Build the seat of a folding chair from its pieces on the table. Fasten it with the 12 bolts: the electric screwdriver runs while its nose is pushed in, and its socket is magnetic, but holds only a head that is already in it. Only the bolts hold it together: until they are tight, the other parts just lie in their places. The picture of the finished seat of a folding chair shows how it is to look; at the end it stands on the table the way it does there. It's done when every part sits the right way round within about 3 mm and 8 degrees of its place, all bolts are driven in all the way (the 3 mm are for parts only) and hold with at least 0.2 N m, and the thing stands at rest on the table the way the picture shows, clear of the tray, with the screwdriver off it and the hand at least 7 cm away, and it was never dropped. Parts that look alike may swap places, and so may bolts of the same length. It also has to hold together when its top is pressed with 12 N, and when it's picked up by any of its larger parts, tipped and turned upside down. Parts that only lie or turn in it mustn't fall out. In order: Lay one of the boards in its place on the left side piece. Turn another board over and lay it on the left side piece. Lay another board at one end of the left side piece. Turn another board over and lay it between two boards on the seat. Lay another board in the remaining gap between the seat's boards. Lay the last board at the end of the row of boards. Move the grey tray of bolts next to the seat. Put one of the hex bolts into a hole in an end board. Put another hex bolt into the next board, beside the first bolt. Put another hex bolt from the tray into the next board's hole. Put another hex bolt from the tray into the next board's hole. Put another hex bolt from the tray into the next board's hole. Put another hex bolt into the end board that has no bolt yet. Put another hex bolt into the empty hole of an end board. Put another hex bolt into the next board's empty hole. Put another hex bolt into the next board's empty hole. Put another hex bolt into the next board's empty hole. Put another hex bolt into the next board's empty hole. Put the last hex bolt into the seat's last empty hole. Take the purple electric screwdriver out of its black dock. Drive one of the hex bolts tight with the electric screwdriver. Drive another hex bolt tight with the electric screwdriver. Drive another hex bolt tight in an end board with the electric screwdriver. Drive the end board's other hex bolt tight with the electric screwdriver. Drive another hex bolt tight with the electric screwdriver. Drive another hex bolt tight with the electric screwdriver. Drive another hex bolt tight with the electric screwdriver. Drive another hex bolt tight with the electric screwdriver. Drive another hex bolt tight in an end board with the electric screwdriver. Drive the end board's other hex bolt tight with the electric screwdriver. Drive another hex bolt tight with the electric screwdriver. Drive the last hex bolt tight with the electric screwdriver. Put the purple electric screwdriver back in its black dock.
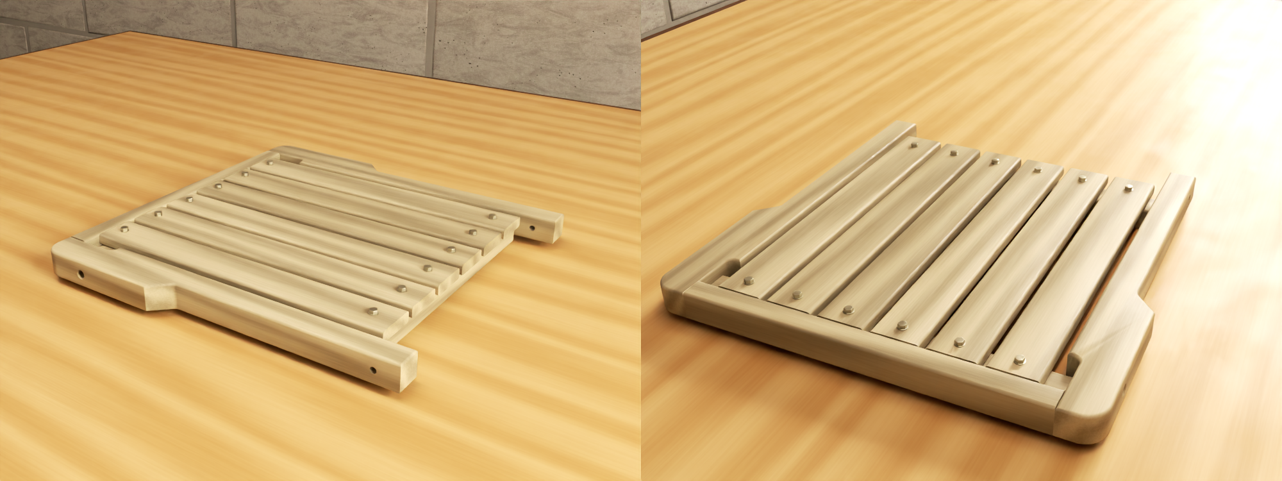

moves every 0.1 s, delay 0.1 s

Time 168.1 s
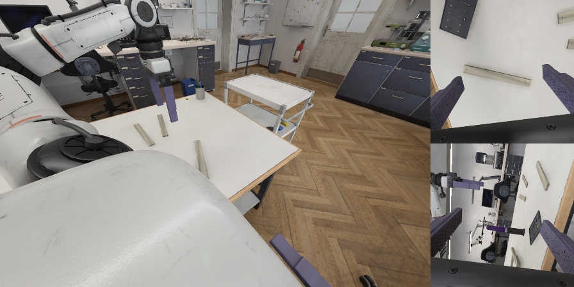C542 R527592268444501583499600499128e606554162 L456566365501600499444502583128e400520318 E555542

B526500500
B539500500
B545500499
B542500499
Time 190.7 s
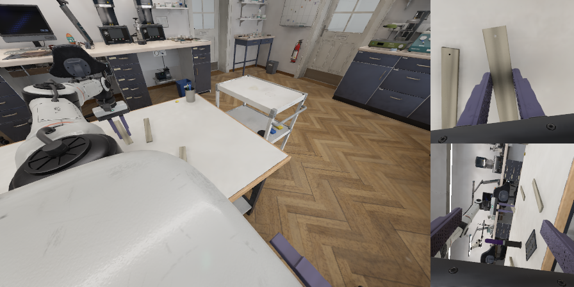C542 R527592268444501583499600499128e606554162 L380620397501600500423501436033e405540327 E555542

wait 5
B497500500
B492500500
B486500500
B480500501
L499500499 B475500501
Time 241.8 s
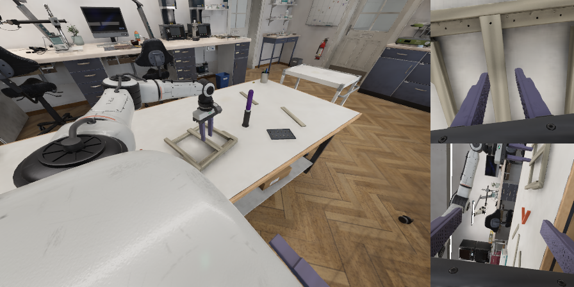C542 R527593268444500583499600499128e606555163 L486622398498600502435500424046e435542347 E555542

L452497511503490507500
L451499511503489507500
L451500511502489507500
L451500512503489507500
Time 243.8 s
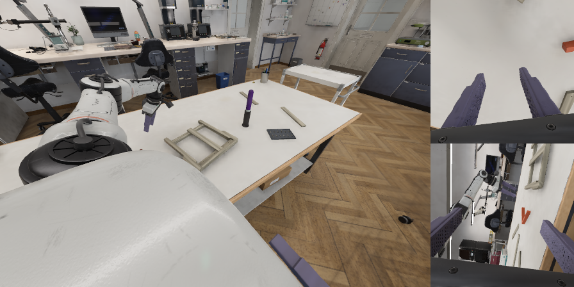C542 R527593268444501583499600499128e606555162 L405620416459591504492500400056e424541342 E555542

hold
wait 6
B498500500
B491500500
B480500499
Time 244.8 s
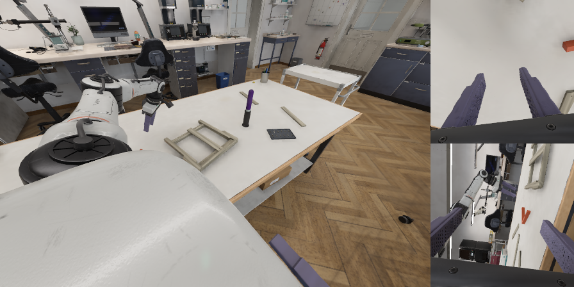C542 R527593268444501583499600499128e606555163 L404620416458591503492500400056e424541342 E555542

L500500499 B468500499
L501499500 B458500498
R500500499 B450500498
L501500500 B443500498
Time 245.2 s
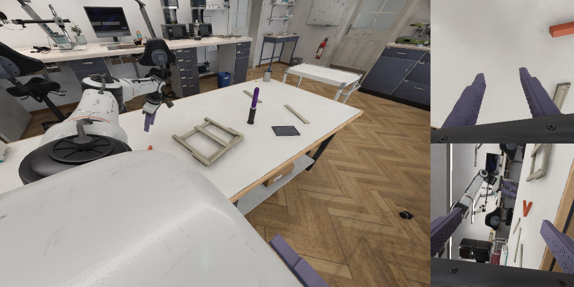C542 R527593268444500583499600499128e608555164 L405620416458591503492500400056e427541344 E555542

B438500498
L500500500 B437500497
B437500497
B440500497
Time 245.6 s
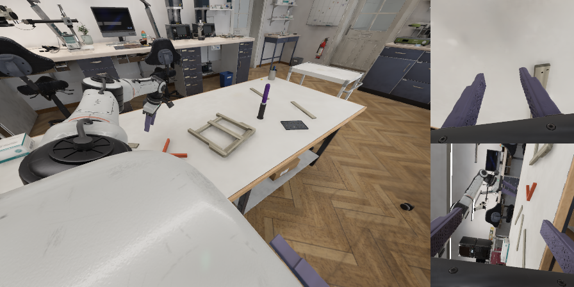C542 R527593268444501583499600499128e609555165 L405620416459591504492500400056e428541344 E555542

B444501498
B451501498
L499501500 B459500498
B469500499
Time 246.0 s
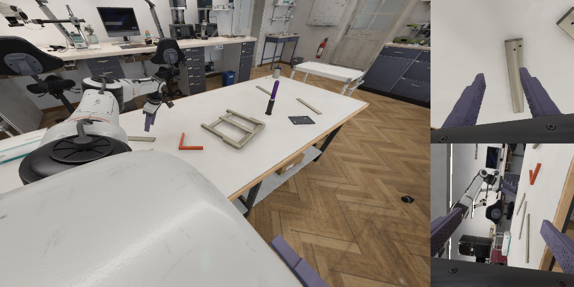C542 R527593268444501583499600499128e608555164 L405620416459591504492501400056e427541344 E555542

R501500500 L500500499 B480500500
R500500501 L499500500
hold
hold
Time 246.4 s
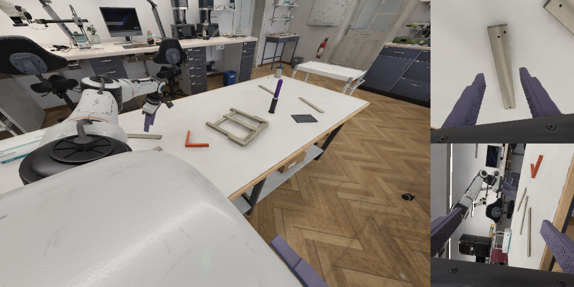C542 R527593268444501583499600499128e606555162 L405620416459591504492501400056e424541342 E555542

hold
hold
hold
hold
hold
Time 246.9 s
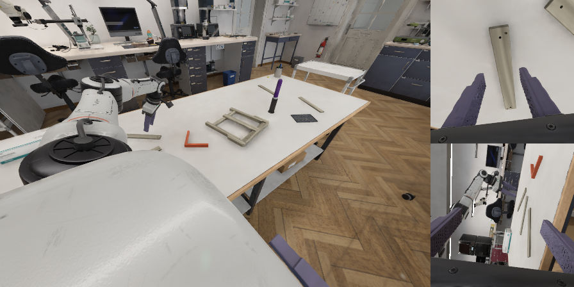C542 R527593268444501583499600499128e606555162 L404620416459591504492500400056e424541342 E555542

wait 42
L500500500500500500496
L502506499
L504515498
L506522498500501500500
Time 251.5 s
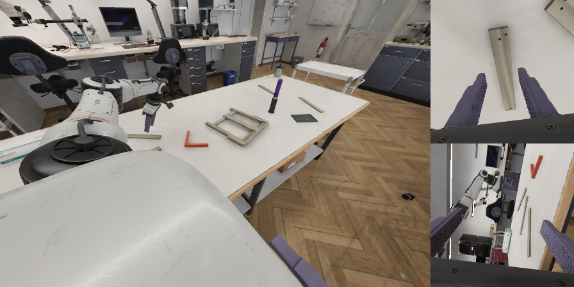C542 R527593268444501583499600499128e606555162 L405622416459591504492501400052e424541342 E555542

L506525498
L505523499
L503517499
L501511500
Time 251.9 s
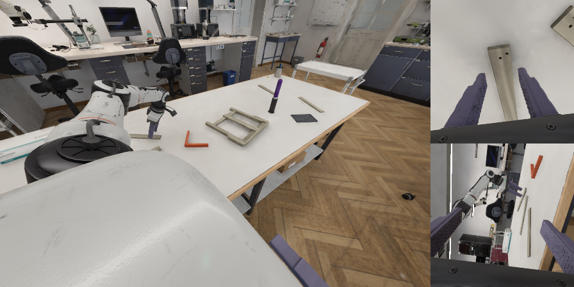C542 R527593268444501583499600499128e606555162 L407632415458591504492500400052e427544343 E555542

L500508500
L500506500
L501504500
hold
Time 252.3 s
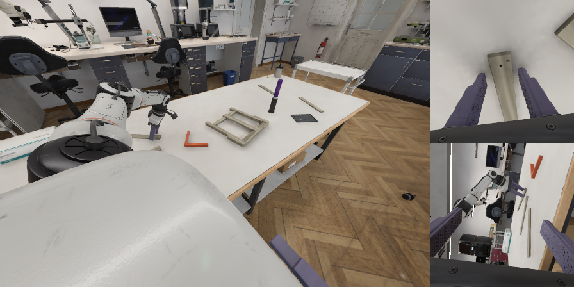C542 R527593268444501583499600499128e606555162 L407635415459591504492500400052e429546344 E555542

hold
L499500500500500500460
L500500500500500500460
L500500500500500500460
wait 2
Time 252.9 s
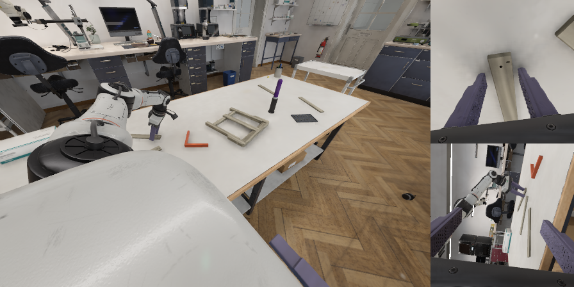C542 R527593268444501583499600499128e606555162 L408636415459591504492500400043e429546344 E555542

L500500500500500500467
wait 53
R500500500500500500460
R503501507500500500460 L500492500
R508503518500500500460 L500481500
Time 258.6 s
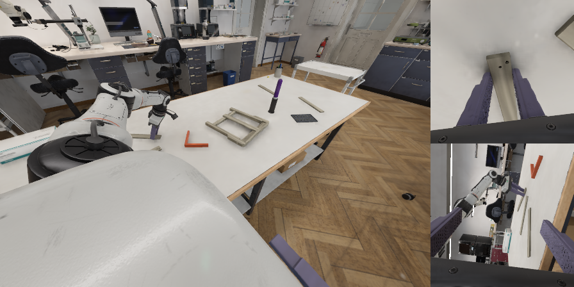C542 R527593268444501583499600499128e606555162 L408635415459591504491500400033e429546344 E555542

R514505529 L505475499500507500500
R519507538e503497534 L514474497500517500500
R522508543500501500460 L521478496500524500500
R523509545500501500462 L524486495499528500500
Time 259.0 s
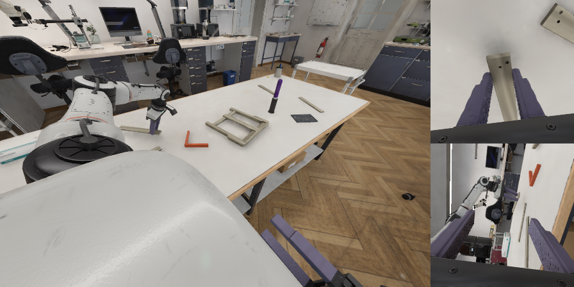C542 R534596282443500582499600499078e607555173 L412625414460591512474501403033e421540340 E555542

R523509545e497497539 L526492495499530500500
R523508546 L527495495500530500500e482493485
R522508544 L527495495500529500500
R521508542e490500535 L527494495499529500500
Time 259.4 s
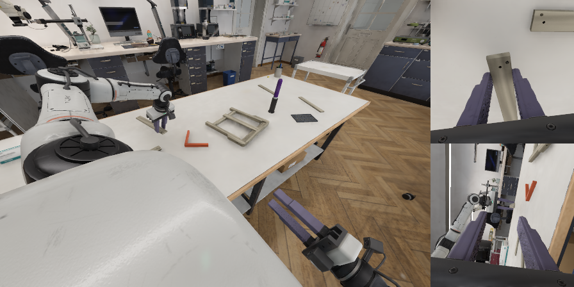C542 R544599302443500582499600499050e605552191 L423620412469591528434501425033e411533333 E555542

R518506535 L528493495499530500500e488494488
R513507526 L528495494500530499500
R510506517 L527495494500530499500
R506502511 L527494493500529500500
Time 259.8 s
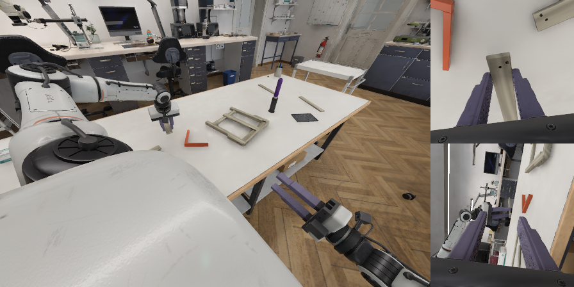C542 R550601316443500582499600499050e601553204 L435617410485591539407501463033e405531327 E555542

R504502507 L528494492500529500500
R503502505 L529494492500530500500
L528494492499530500500e494500494
L528494491499530500500
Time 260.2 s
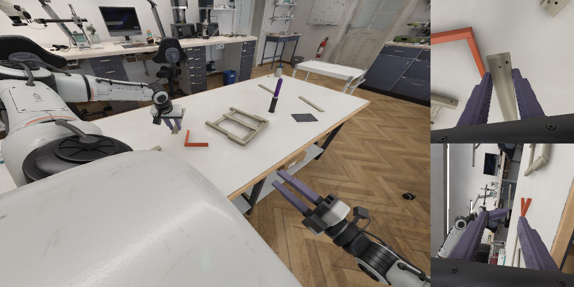C542 R552602319444500583499600499050e600554207 L448615406504591541400500508033e402529323 E555542

L529494491500530500500
R500501500 L528495491501530500500
L527494491500530500500
L527494490500530500500
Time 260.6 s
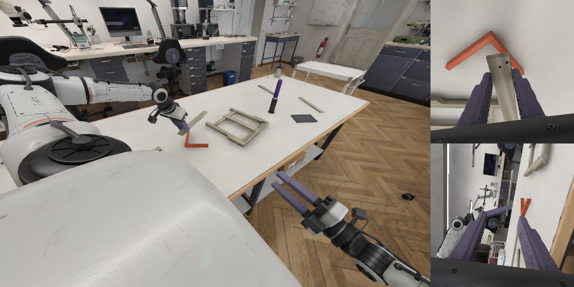C542 R552604319444500583499600499050e599555208 L460614402522591535414500552033e401530322 E555542

L528494490500530500500
L527494490500530500500e505509507
L526494489500530500500
L526494489501530500500
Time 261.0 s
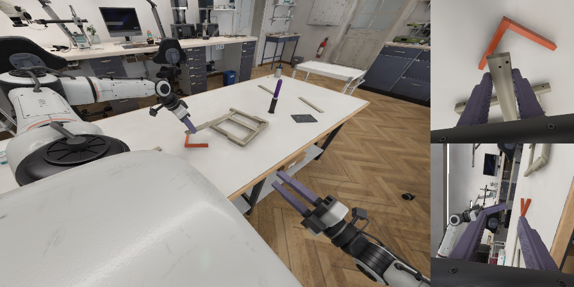C542 R552603319444500583499600499050e599555208 L472611398535591521447501585033e403533325 E555542

L527494489501530500500
L527494489500530500500
L526494489500530500500
L525494489500530499500
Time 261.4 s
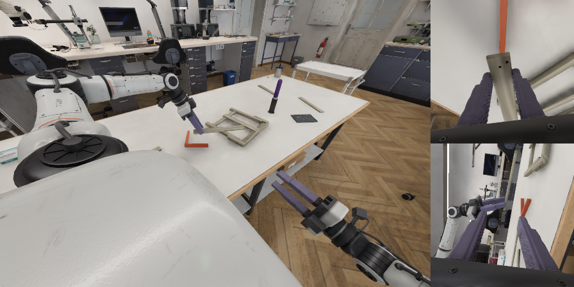C542 R552603319444500583499600499050e599555208 L484608393541591503490501600033e409535331 E555542

L524494489500530499500
L524494489501530500500
L524494488501530500500
L522494488500530500500
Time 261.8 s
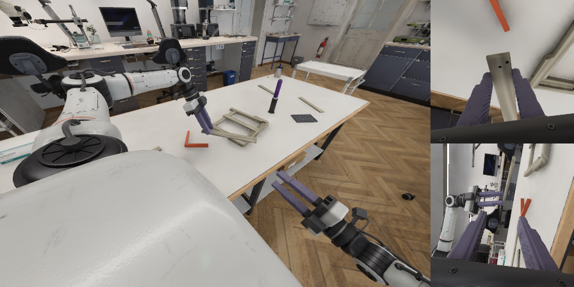C542 R552603319444500583499600499050e599555208 L495605388538591485536500593033e419538339 E555542

L521494489500528500500
L520495490500526500500
L517495493500522500500
L512497495500516500500
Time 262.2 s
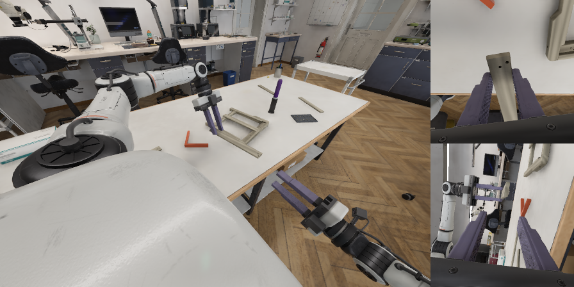C542 R552603319444500583499600499050e599555208 L504603383529591470572501570033e433540346 E555542

L508498497501510500500
L505499498501506500500
L503499499500504500500
L502499499499503500500
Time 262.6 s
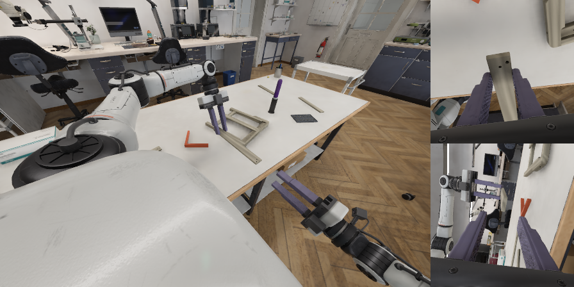C542 R552603319444500583499600499050e599555208 L508602382524591467581500558033e440541349 E555542

hold
L501500499500501500500
L500500500
hold
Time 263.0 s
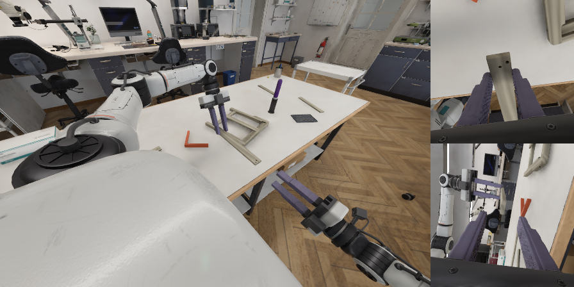C542 R552603319444500583499600499050e599555208 L508602382523591466583501556033e441541349 E555542

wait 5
B503500500
B513500499
B527500499
R503502501 L503501501 B541500498
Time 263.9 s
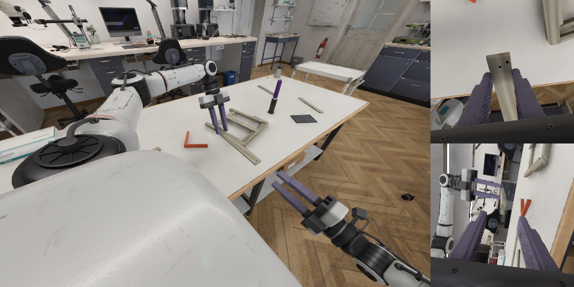C542 R552603319444500583499600499050e600555208 L508602382523591466583500556033e442541349 E555542

B551500498
R501501500500500500500 L502500500 B557500498
L501500500 B559500498
R501500499 L501500500 B558500497
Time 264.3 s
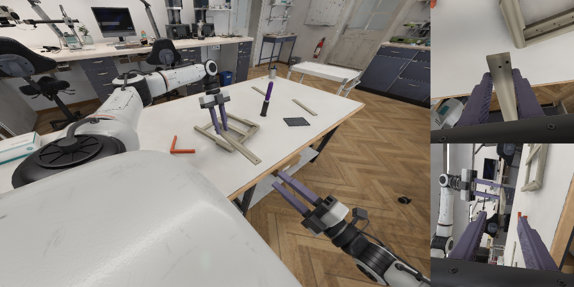C542 R552604319444500583499600499050e600555208 L509602382523591466583501556033e442541349 E555542

B554500497
B546500498
R499499500 B534500499
R498499500 L498499499500500499500 B521500499
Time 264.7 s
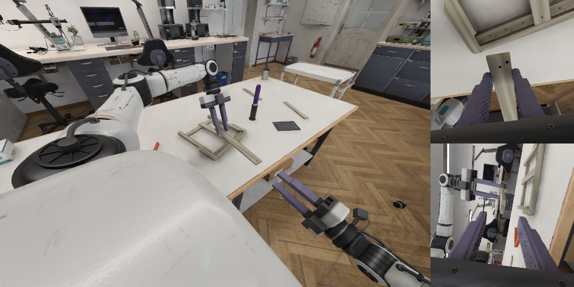C542 R553604319444500583499600499050e599555207 L509602382522591465583501556033e442541349 E555542

L497499499
R497499500 L497499500
hold
hold
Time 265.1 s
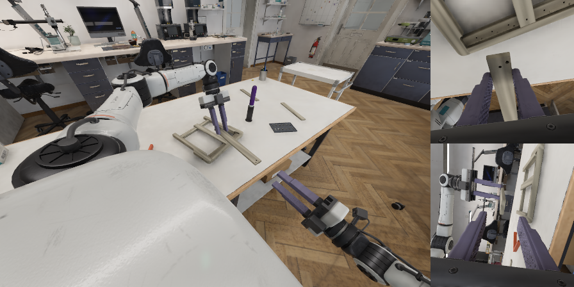C542 R552604319444500583499600499050e599555208 L508602382523591465583501556033e441541349 E555542

hold
L500500499
hold
hold
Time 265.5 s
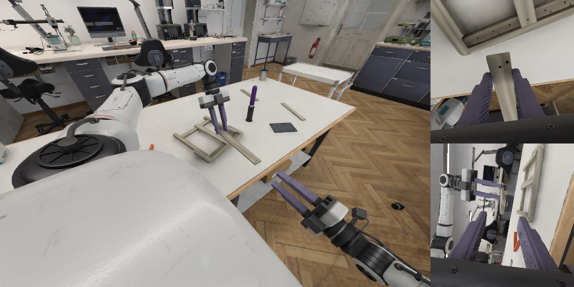C542 R552603319444500583499600499050e599555208 L508602382523591466583500556033e441541349 E555542

hold
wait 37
R499500501
R494500509
R488500518
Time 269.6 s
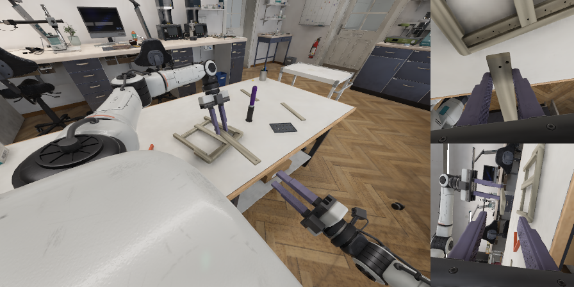C542 R552604320444500583499600499050e599555208 L508602382523591466583500556033e441541349 E555542

R482500526
R478500531
R478500530e481505526
R481499527
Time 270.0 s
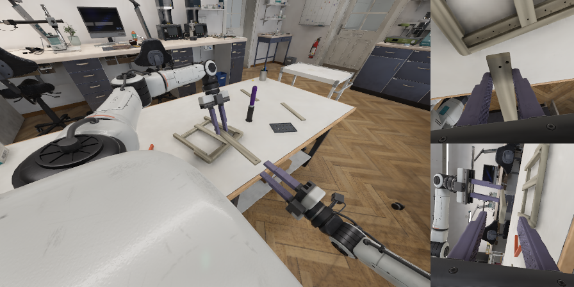C542 R543604332444500583499600499050e594559216 L508602382523591466583500556033e441541349 E555542

R486500520
R490500514
R494500509
R496500506
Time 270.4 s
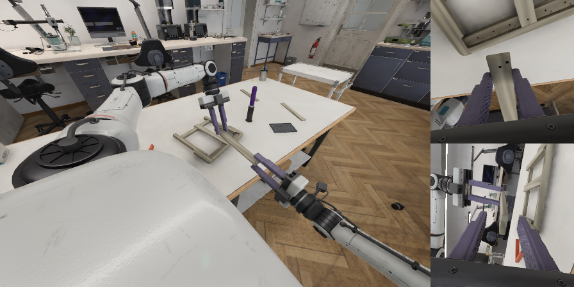C542 R537604340444500583499600499050e587560224 L508602382523591466583500556033e441541349 E555542

R498500504
R498500503
hold
hold
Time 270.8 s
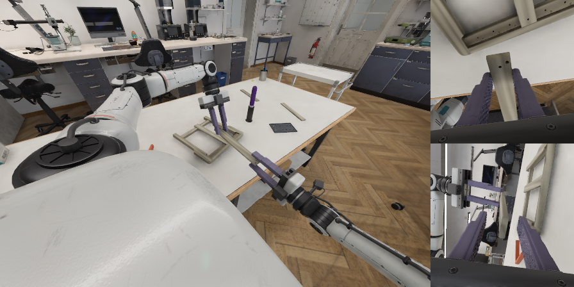C542 R536604342444500583499600499050e585561226 L508602382523591466583500556033e441541349 E555542

R500500500500500500493
hold
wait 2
R500500500500500500493
hold
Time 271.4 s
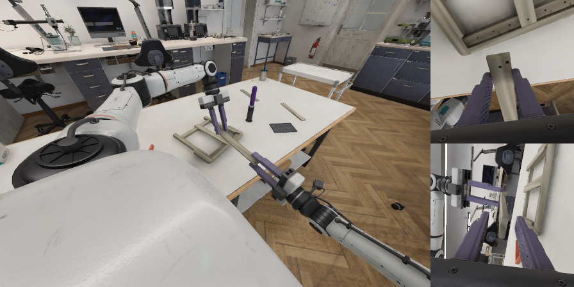C542 R536604342444500583499600499043e585561226 L508602382523591466583500556033e441541349 E555542

R500500500500500500493
hold
R500500500500500500493
hold
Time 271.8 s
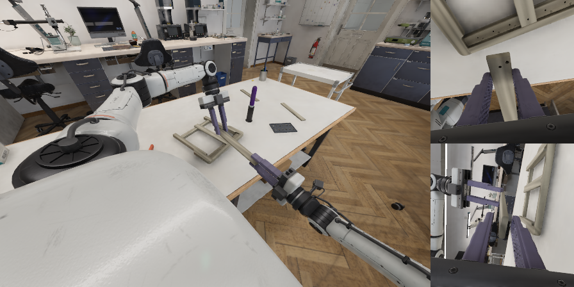C542 R536604342444500583499600499029e585561226 L508602382523591466583500556033e441541349 E555542

R500500500500500500493
hold
R500500499500500500494
hold
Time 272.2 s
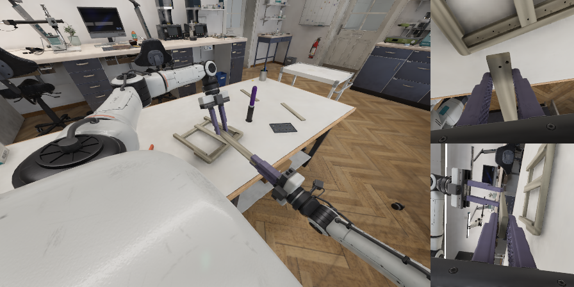C542 R536604342444500583499600499015e585561226 L508602382523591466583500556033e441541349 E555542

R500500500500500500497
hold
R500500500500500499497
R500500500500500499497
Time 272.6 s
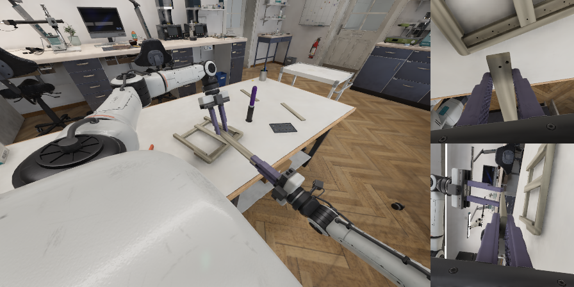C542 R536604342444500583498600499009e585561226 L508602382523591466583500556033e441541349 E555542

R500500500500500499497
R500500500500500500497
hold
R500500500501500499497
hold
R500500500
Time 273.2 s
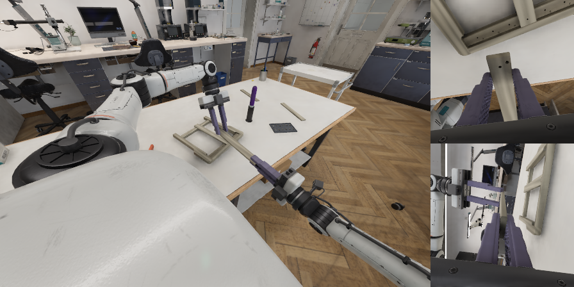C542 R536604342444500583499600499009e585561226 L508602382523591466583500556033e441541349 E555542

hold
hold
L500500500499500501500
L500500500500500501521
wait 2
